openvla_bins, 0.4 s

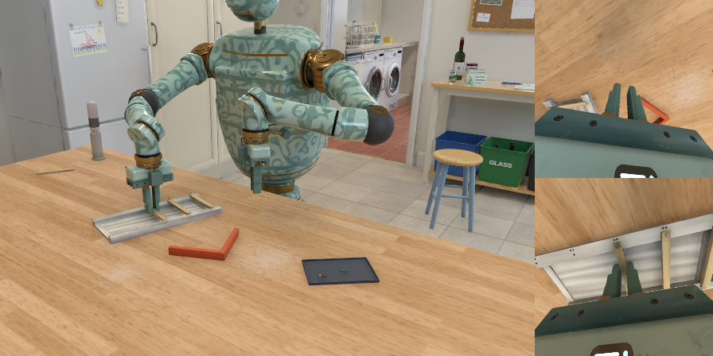R -308 80 1253, -1 94 34, 79 -20 58, 11. L -29 23 1198, 0 94 34, 23 33 -92, 13. Base. Camera 1286, 1 -94 -33

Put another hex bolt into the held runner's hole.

127 129 129 127 129 128 0 128 128 128 128 128 128 30 128 128 128
